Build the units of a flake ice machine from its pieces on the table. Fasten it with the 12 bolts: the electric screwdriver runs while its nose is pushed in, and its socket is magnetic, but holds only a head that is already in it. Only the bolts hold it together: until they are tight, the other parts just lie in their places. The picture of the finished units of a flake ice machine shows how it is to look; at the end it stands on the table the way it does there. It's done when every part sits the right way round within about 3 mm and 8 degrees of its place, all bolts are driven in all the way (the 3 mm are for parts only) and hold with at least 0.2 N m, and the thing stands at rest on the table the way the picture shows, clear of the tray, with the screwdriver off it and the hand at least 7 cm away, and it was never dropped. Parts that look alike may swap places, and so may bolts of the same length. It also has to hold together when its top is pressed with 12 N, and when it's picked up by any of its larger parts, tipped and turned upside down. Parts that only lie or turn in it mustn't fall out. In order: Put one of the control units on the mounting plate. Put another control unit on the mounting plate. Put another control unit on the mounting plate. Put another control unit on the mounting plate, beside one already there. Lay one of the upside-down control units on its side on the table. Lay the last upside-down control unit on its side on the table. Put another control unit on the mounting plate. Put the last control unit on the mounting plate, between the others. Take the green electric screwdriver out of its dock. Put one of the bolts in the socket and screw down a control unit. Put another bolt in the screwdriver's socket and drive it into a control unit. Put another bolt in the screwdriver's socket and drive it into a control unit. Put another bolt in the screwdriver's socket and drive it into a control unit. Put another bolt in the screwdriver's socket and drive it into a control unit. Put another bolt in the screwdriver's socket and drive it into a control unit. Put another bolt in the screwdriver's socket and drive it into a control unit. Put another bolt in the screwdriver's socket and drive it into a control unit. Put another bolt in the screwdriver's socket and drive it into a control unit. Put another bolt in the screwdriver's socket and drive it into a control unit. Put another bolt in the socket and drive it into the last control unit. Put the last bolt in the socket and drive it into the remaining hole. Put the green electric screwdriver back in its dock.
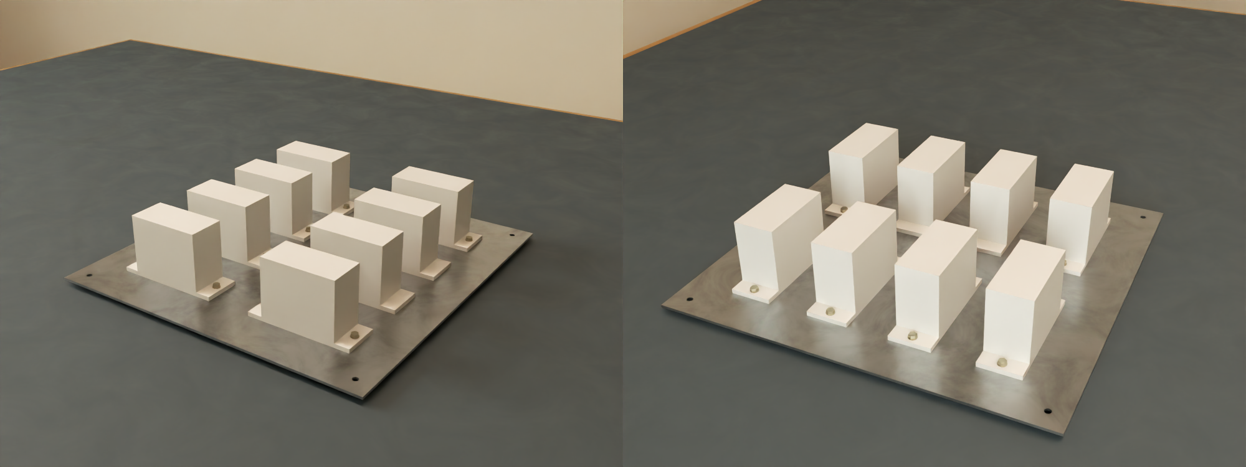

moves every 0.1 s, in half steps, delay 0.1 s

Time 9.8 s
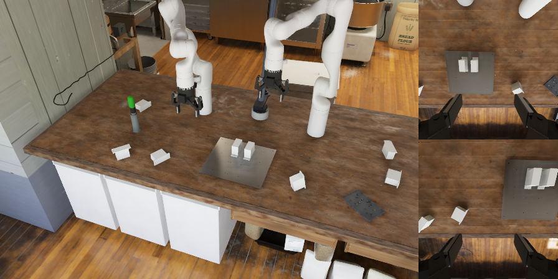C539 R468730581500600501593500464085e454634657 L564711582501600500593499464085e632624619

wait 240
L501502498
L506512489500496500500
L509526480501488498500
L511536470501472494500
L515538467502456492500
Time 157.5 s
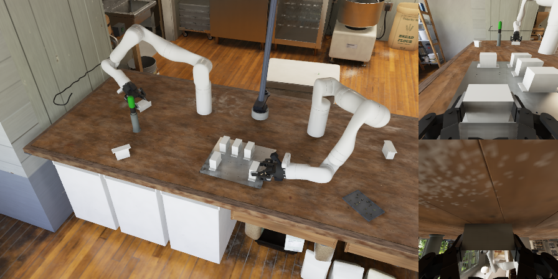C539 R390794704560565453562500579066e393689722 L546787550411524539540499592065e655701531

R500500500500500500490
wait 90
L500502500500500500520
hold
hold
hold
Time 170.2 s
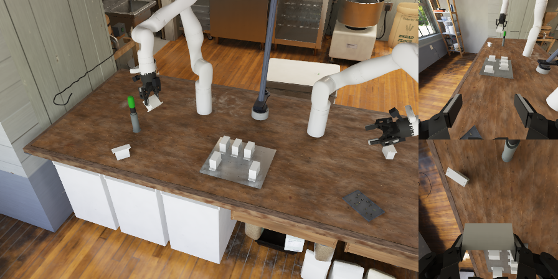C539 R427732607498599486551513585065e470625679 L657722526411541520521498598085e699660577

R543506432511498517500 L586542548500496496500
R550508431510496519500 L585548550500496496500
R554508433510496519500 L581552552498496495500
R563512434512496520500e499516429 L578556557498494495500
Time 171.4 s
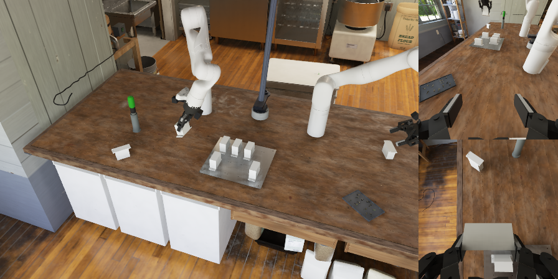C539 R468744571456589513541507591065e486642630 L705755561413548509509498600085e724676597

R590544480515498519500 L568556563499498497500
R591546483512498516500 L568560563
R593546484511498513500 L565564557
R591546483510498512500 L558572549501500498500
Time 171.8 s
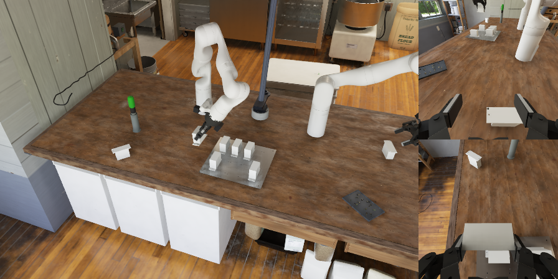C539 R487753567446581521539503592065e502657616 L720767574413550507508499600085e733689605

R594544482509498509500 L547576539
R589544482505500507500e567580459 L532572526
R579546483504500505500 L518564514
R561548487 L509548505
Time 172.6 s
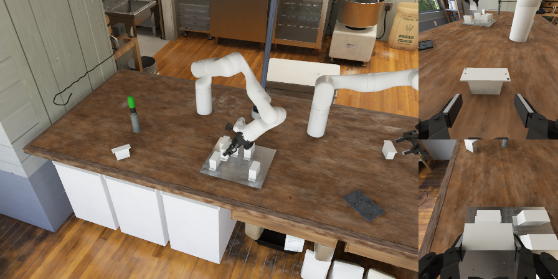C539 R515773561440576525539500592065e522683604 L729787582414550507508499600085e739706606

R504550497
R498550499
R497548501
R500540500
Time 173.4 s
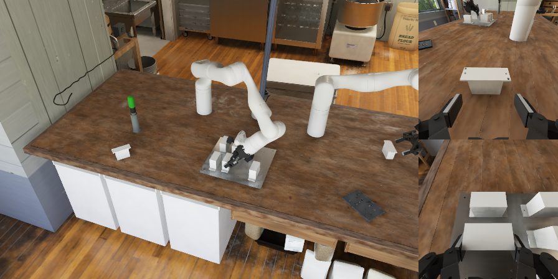C539 R515789561440576525538500592065e524690601 L729787582414550507508499600085e739706606

hold
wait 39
L498500499
R503502499 L492504498
R503506499 L484508496
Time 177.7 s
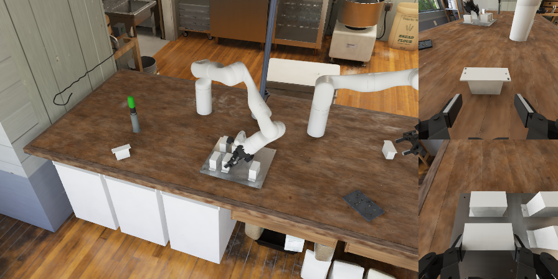C539 R515789561440576525539500592065e524690601 L729788582414550507508499600085e739705606

R503508499 L475512496
R503508499 L471512496500502500500
R501506498 L471512498
R500506500 L475512500
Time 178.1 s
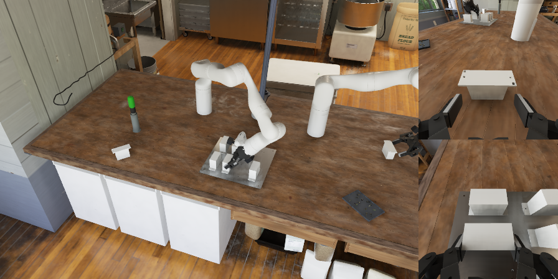C539 R516790561440576525539500592065e525692601 L724790581414550508508499600085e738703605

R500504500 L477514501
R500504500 L477512501
R500504500 L482510500
L488508501
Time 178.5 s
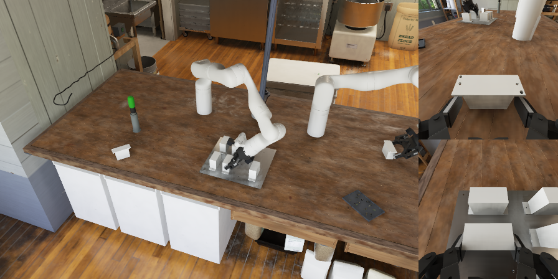C539 R516791561440576525539500592065e525692601 L719793581414550508509499600085e738701606

R500504500 L493504501
hold
hold
L500500500500500500460
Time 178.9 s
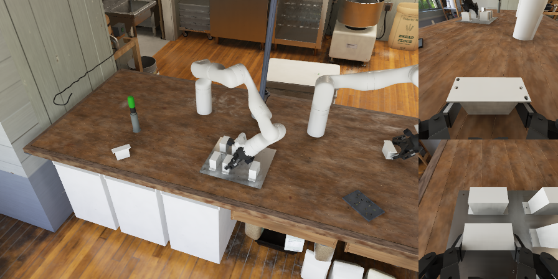C539 R516791561440576525539500592065e525692601 L718794581414550508509499600085e738701606

L500500500500500500460
L500500500500500500460
L500500500500500500460
L500500500500500500460
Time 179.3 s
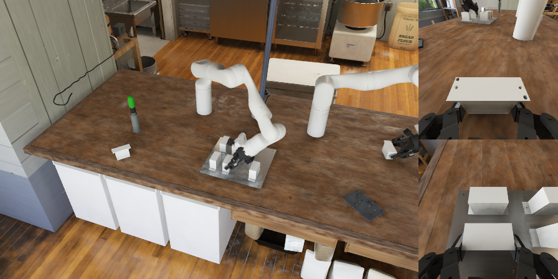C539 R516791561440576525539500592065e525692601 L718794581414550508509499600065e738701606

L500500500499500502490
L500500500499500502490
L500500500500500500490
hold
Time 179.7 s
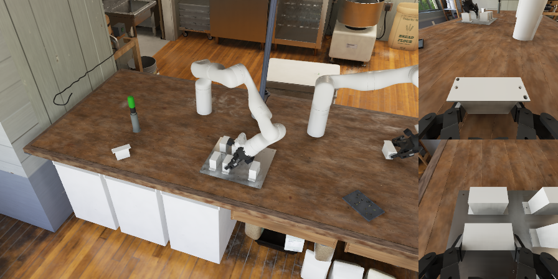C539 R516791561440576525539500592065e525692601 L718793581414550508509499600065e738701606

hold
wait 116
R500504500500500500520
hold
hold
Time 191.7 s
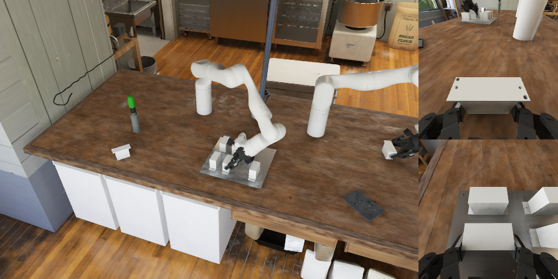C539 R516792561440576525539500592079e525693601 L718793581414550508509499600065e738701606

hold
hold
hold
R499492502e492494498 L498492499
R499476502 L498476499
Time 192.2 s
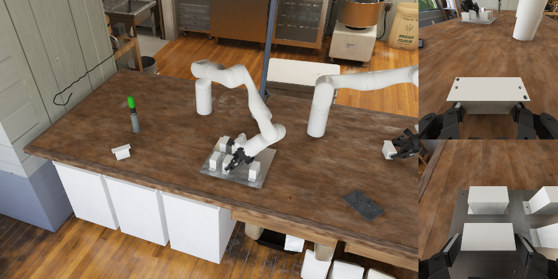C539 R516792561440576525539500592085e524692600 L718793581414550508509499600065e738701606

R498452499 L490456490
R500426500 L476444476
R498410499 L455450456497500496500
R495400497 L441464437496502491500
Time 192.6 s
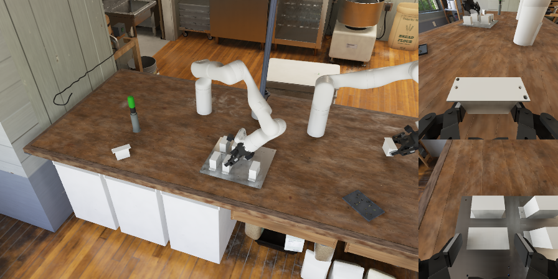C539 R516780561440576525539500592085e523684603 L714785578414550508508499600065e734691605

R480402496 L432478428495500484500e453422464
R459404496500498500500 L431486425492500477500
R438410494499494497500e448434522 L435492431488500471500
R429418494501490494500 L438494433488500467500
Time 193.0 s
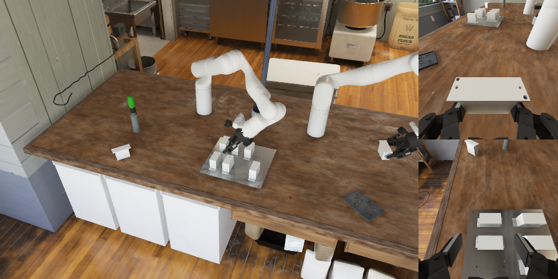C539 R510760561440576524537500593085e516672608 L700781563421561506509502600065e723674598

R424426494501484489500 L439492436489500465500
R421430494500478487500 L439490436487502464500
R420432494500472484500 L434492440487504464500
R422436493500466482500 L430490440488504462500
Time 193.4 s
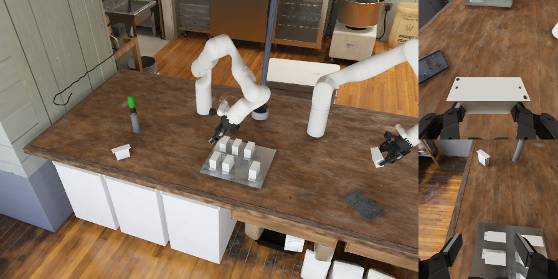C539 R494744559444581517525497597085e501656617 L686780550438579501512508599065e707657594

R427436493499462481500 L424488446487502461500
R427436493498462483500 L421488449488504459500
R430440492497462485500 L420490455489504460500
R434446492497462485500 L422490459490504459500
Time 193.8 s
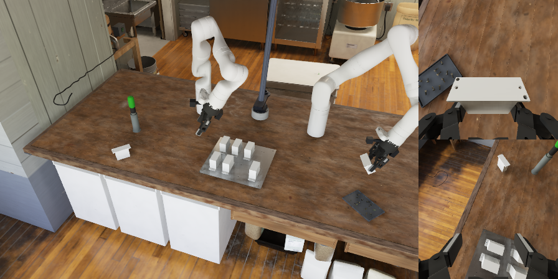C539 R479731558452588503497496600085e486642630 L670778539462592496518512598065e685643590

R438450494494464486500e437458568 L429490467491504461500
R438456497493466487500 L431492472493504467500
R442462499494466490500 L436494480494504469500
R444464499493466492500 L440494484494504472500
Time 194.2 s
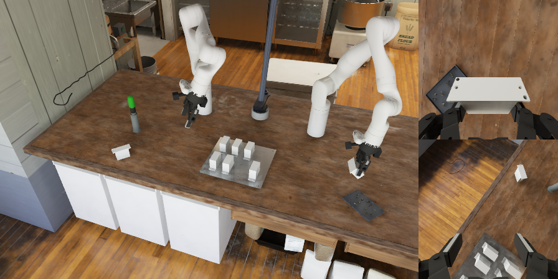C539 R467722557462592489471500596085e475635644 L655777532486599491523512597065e661635586

R445470500493466492500 L445492489495504475500
R449474502493468492500 L447492492496504478500
R452478504492470494500 L450490496498502478500
R454480505491470495500 L451492499499502477500
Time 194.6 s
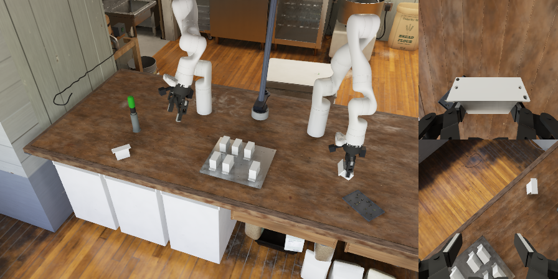C539 R456716558471593476449506586085e468631656 L643776530502599488528511595065e642633586

R453484507491470495500 L450492501497502476500
R455488508491472495500 L446494503497504476500
R460490508491474495500 L444494507498504474500e396508513
R461494509493474496500 L442496507498504474500
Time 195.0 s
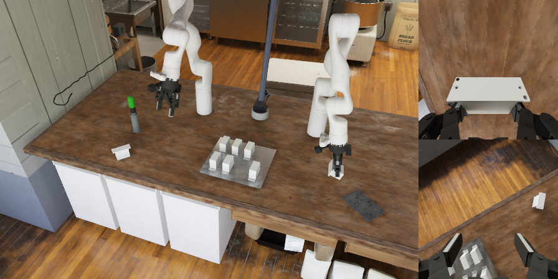C539 R447712559480592466433512573085e464628665 L632775531518597486531508595065e622634588

R460496508492474498500 L434494510497502471500
R463500510490474497500e474498536 L422490511498502470500
R463500510489476499500 L409488513498504470500
R462502512489478499500 L403488512499502472500
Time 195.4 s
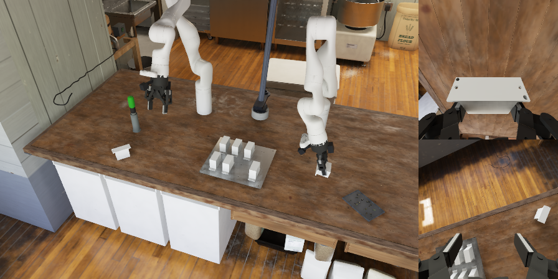C539 R439712561488590457421517558085e459628673 L616773533536592483534504594065e602638592

R462506512489478499500 L408498510500502479500
R459508512491478500500 L424512507500502487500
R463510514491476500500 L446528508
R462510516489476499500 L464538504501500498500
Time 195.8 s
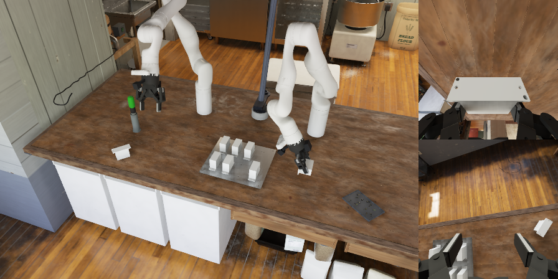C539 R431713564496587450412521543085e454629678 L599774535547586482536500593065e587645593

R461512518488476501500 L480546503
R462514516488476501500 L490552502
R464518517486478501500 L496550500
R462522521486478501500e435526540 L500550500e471530487
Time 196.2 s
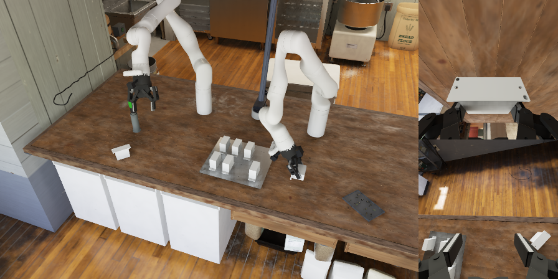C539 R423715568504582443406522525085e445631685 L595784536548586483536499593065e580652589

R462522521486476501500 L500544500
R459526521485474503500 L499534502
R459532526483474502500 L500520500
R457536529482474504500
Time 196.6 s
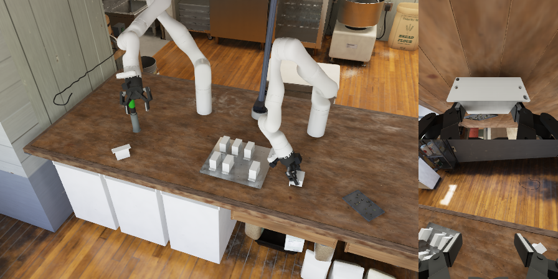C539 R415721572513576436403522506085e430639694 L595792536548586483536499593065e576657587

R454540532479474505500
R455546533479472505500
R453550536477472506500
R451550537476472507500
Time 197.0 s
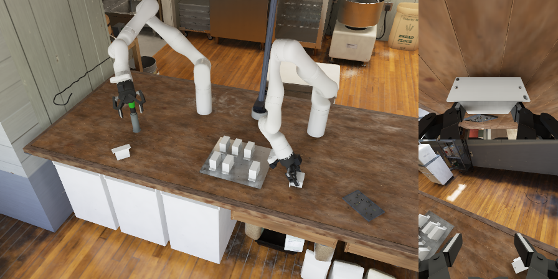C539 R406729579523567430403517484085e411655707 L595793536547586482536499593065e576657587

R446554542476474507500
R443558544476474507500
R437562546478478507500
R436564548482482504500
